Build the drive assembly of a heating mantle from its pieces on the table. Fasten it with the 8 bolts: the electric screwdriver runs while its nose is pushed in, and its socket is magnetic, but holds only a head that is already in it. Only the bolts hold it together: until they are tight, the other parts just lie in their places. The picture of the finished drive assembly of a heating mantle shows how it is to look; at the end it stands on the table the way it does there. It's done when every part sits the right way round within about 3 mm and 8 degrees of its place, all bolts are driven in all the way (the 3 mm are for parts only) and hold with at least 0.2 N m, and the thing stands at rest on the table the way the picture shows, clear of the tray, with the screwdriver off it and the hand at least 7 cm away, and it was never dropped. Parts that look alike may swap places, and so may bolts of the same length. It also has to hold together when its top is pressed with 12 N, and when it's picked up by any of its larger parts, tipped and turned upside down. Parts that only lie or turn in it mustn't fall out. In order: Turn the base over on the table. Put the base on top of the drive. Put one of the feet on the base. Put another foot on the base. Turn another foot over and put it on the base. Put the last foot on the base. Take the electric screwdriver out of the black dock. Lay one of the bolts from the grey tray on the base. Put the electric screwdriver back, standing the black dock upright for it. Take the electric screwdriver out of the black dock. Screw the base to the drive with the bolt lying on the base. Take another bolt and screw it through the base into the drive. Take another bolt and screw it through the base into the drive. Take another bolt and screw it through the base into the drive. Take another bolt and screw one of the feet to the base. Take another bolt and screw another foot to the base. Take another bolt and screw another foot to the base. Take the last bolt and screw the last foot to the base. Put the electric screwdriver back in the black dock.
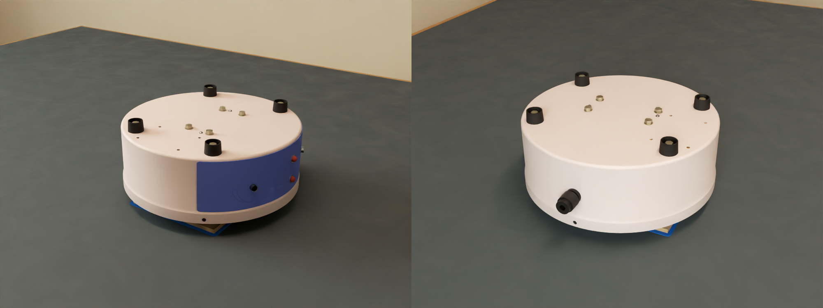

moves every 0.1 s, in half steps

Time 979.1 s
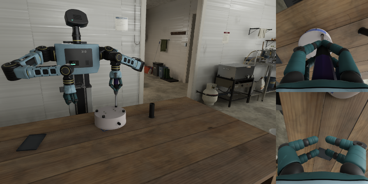C517 R399592487500600502561501420014t519485609i519515609m481515609r481485609e324540485 L465577527499600498599502513000t521505628i519493629m481496628r481509630e504544589

hold
hold
hold
hold
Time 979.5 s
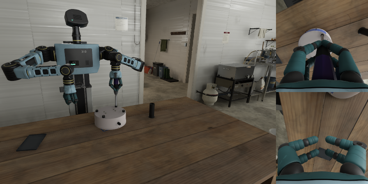C517 R399592487500600502561501420014t519485609i519515609m481515609r481485609e324540485 L465577527499600498599502513000t521505628i519493629m481496628r481509630e504544589

hold
L500504502
L500490502e503490496
L500472502e507474493
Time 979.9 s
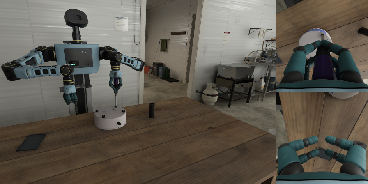C517 R399592487500600502561501420014t519485609i519515609m481515609r481485609e324540485 L465576527499600498599501513000t521506628i519493629m481496628r481509630e504543589

L500456502e510462490
L500440502e511454488
L517440505e512448502
L541448508e514442521
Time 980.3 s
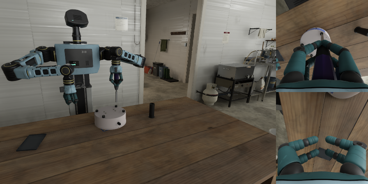C517 R399592487500600502561501420014t519485609i519515609m481515609r481485609e324541485 L467567527499600498599501513000t521506628i519493629m481496628r481509630e506536588

L573466512e515446548
L599482517
L612494522
L614502522
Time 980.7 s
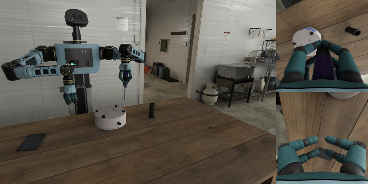C517 R399592487500600502561501420014t519485609i519515609m481515609r481485609e324540485 L484564530498600498599502512000t521506628i519493629m481496628r481509630e509528598

L614502522
L616504523
L618502521
L620500521
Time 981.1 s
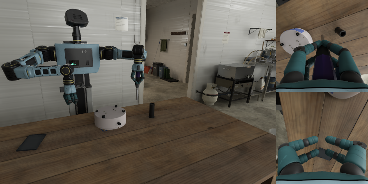C517 R399592487500600502561501420014t519485609i519515609m481515609r481485609e324540485 L505565533498600498599502512000t521506628i519493629m481496628r481509630e509526607

L620496521
L616496521
L604502518
L589508513
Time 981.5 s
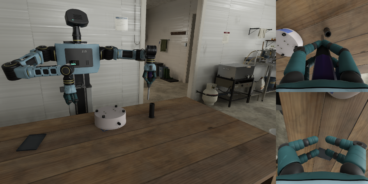C517 R399592487500600502561501420014t519485609i519515609m481515609r481485609e324540485 L526566536498600498599502513000t521506628i519493629m481496628r481509630e508526609

L562518508
L532524504
L509520504
hold
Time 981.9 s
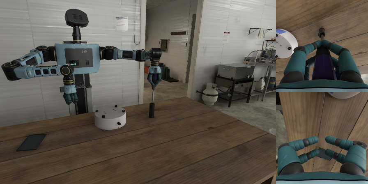C517 R399592487500600502561501420014t519485609i519515609m481515609r481485609e323540485 L533570537499600498599502512000t521506628i519493629m481496628r481509630e508526609

hold
L496498499498500498500
hold
hold
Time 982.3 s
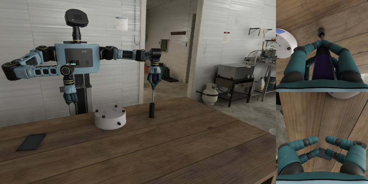C517 R399592487500600502561501420014t519485609i519515609m481515609r481485609e324540485 L533570537499600497599501512000t521506628i519493629m481496628r481509630e508526609

hold
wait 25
L494506501
L490522500
L487542502
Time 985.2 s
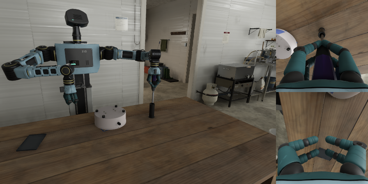C517 R399592487500600502561501420014t519485609i519515609m481515609r481485609e324540485 L532573537500600497599501512000t521506628i519493629m481496628r481509630e508527609

L491558502
L495568503
L497574504
L497572504500500500500
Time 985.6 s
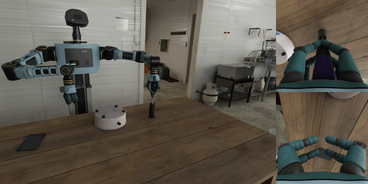C517 R399592487500600502561501420014t519485609i519515609m481515609r481485609e324540485 L531586537499600498599501513000t521506628i519493629m481496628r481509630e508529610

L495568503
L496552501
L496538501
hold
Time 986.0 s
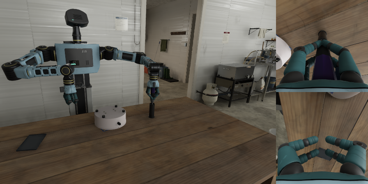C517 R399592487500600502561501420014t519485609i519515609m481515609r481485609e324540485 L531596537499600498599501512000t521506628i519493629m481496628r481509630e508531610

L497506504
L498498502
hold
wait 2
L496498501
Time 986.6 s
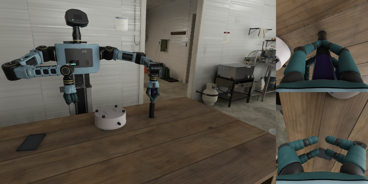C517 R399592487500600502561501420014t519485609i519515609m481515609r481485609e324540485 L531596537499600498599501512000t521506628i519493629m481496628r481509630e508532610

L496502501
L498508502
L498510502
L498510502
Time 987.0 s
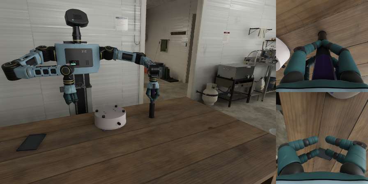C517 R399592487500600502561501420014t519485609i519515609m481515609r481485609e324540485 L531598537499600497599501513000t521506628i519493629m481496628r481509630e508532609

L498510502
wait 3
L497500506
hold
hold
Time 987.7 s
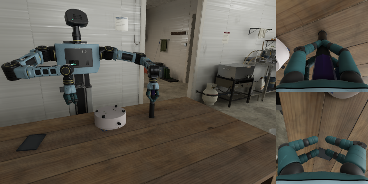C517 R399592487500600502561501420014t519485609i519515609m481515609r481485609e324540485 L531599537499600497599501512000t521506628i519493629m481496628r481509630e508533609

hold
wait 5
L497502506e499512496
Lt499492496i500518490m500514492r500480489
Lt499500500i500506497m500502498r500492496
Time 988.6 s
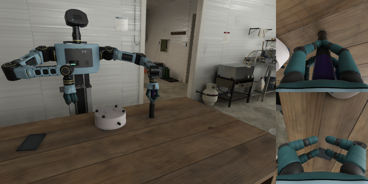C517 R399592487500600502561501420014t519485609i519515609m481515609r481485609e324540485 L531599537500600497599501513000t521506628i519493629m481496628r481509630e507534609

L497502506t499508502i500494501m500491502r500504500
Lt499510503i500491502m500488503r500507501
Lt498511503i500490502m500487503r500508501
Lt498510503i500490502m500486504r500508502
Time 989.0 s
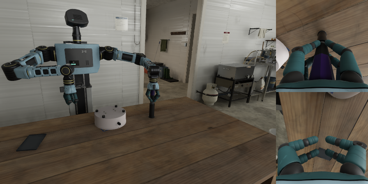C517 R399592487500600502561501420014t519485609i519515609m481515609r481485609e324540485 L532599537500600497599501513013t520516631i519487630m481490629r481515630e507534609

Lt498504501i500491502m500486504r500506502
Lt499502500i500491501m500485503r500504501
Lt500502499i500496500r500503500
Li500499500m500499500
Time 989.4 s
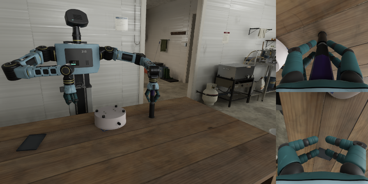C517 R399592487500600502561501421014t519485609i519515609m481515609r481485609e324540485 L531600537499600498599501513025t518520631i519478631m481475632r481520631e507534609

Lt500501500m500503499
Lm500505499
Li500501500
Lt500502500i500498500m500499500r500502500
Lt500508500i500493500m500493500r500508500
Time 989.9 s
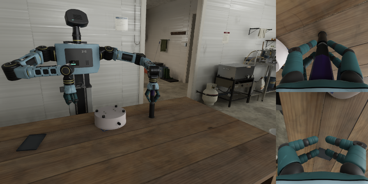C517 R399592487500600502561501420014t519485609i519515609m481515609r481485609e324540485 L531600537499600498599501513025t518521631i519479631m481479631r481521631e507534609

hold
hold
hold
hold
Lt500501500i500498500m500498500r500502500
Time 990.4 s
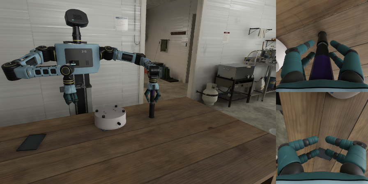C517 R399592487500600502561501420014t519485609i519515609m481515609r481485609e324540485 L531600537499600498599501513039t518528631i519473632m481472631r481528631e507534609

Lt500509500i500490500m500491500r500509500
hold
hold
hold
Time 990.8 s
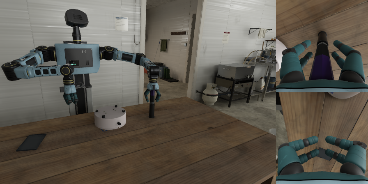C517 R399592487500600502561501420014t519485609i519515609m481515609r481485609e324540485 L531600537499600498599501513056t518536631i519464632m481465632r481536631e507534609

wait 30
Rt500496500i500504500m500504500r500496500 L498496502
R494498499 L498484500
R491496496t500495500i500506500m500506500r500494500 L498466500
R487492493t500493500i500507500m500507500r500493500 L498442500
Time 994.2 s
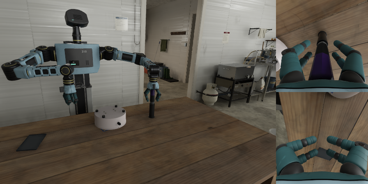C517 R398592487500600502561501420022t519481609i519519609m481519609r481481609e323540485 L531597537499600498599501512058t518537631i519463632m481464631r481537631e508533610

R483490493t500495500 L498422502
R481488492t500493503i500508503m500508503r500492503 L499406504
R479488492t500497502i500504501m500504502r500496502 L499396504
R481488492t500490508i500511508m500511508r500489508 L500400502
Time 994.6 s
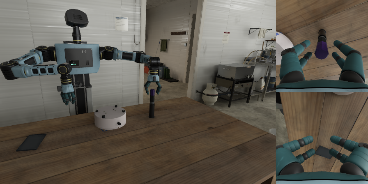C517 R396590485500600502561501420037t519473611i519526611m481526611r481474611e320539486 L531582537500600497599501512058t518537631i519463632m481464631r481537631e508530611

R485492495t500495504i500505504m500505504r500495504 L498410500
R489494496t500491507i500510508m500510508r500490508 L498434498
R490494498t500494504 L498456500
Rt500495504 L498476502
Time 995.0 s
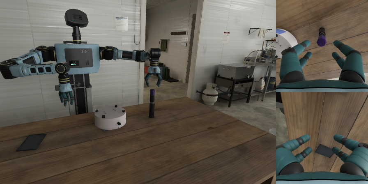C517 R394589484500600502561501420056t519464619i519536619m481536618r481464619e318538486 L532569537499600497599501512058t518537631i519463632m481464631r481537631e508528609

hold
hold
hold
R498500502
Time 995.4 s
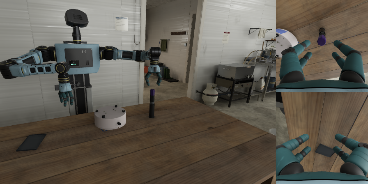C517 R393589484500600502561501420060t519462620i519538620m481538620r481462620e318538486 L532568537499600498599501512058t518537631i519463632m481464631r481537631e508528609

hold
hold
hold
hold
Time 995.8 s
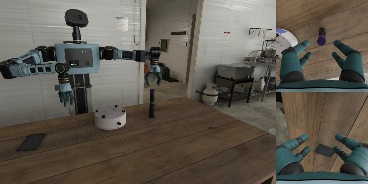C517 R393589484500600502561501420060t519462620i519538620m481538620r481462620e318538486 L532568537499600498599501512058t518537631i519463632m481464631r481537631e508528609

hold
hold
hold
hold
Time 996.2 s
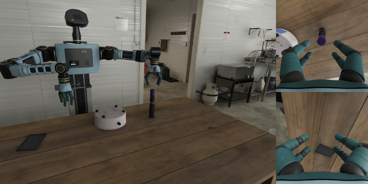C517 R393589484500600502561501420060t519462620i519538620m481538620r481462620e318538486 L532568537499600498599501512058t518537631i519463632m481464631r481537631e508528609

done
